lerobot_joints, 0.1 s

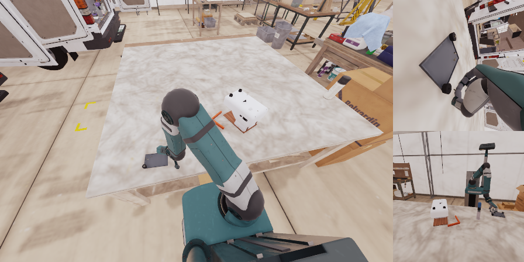R joints -38 43 131 -44 -49, 455 285 37, 56 -14 -82, 26 96 1, 0, tips 18 41 105, 19 54 107, 7 45 63. Torso joints 617. Base. Camera 13 161 800, 59 -10 -80, -17 -99 0
{"j1.pos": -37.6, "j2.pos": 42.8, "j3.pos": 131.5, "j4.pos": -44.2, "j5.pos": -49.1, "grip.pos": 0, "thumb_x.pos": 18.0, "thumb_y.pos": 40.9, "thumb_z.pos": 105.2, "index_x.pos": 19.5, "index_y.pos": 53.8, "index_z.pos": 106.9, "middle_x.pos": 6.8, "middle_y.pos": 44.8, "middle_z.pos": 63.1, "t1.pos": 617.2, "forward.pos": 0.0, "left.pos": 0.0, "turn_left.pos": 0.0}

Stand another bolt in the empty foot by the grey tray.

{"j1.pos": -38.2, "j2.pos": 44.8, "j3.pos": 132.3, "j4.pos": -50.3, "j5.pos": -57.6, "grip.pos": 0, "thumb_x.pos": 17.8, "thumb_y.pos": 43.1, "thumb_z.pos": 103.9, "index_x.pos": 19.9, "index_y.pos": 50.9, "index_z.pos": 105.1, "middle_x.pos": 6.8, "middle_y.pos": 44.8, "middle_z.pos": 63.1, "t1.pos": 617.2, "forward.pos": 0.0, "left.pos": 0.0, "turn_left.pos": 0.0}
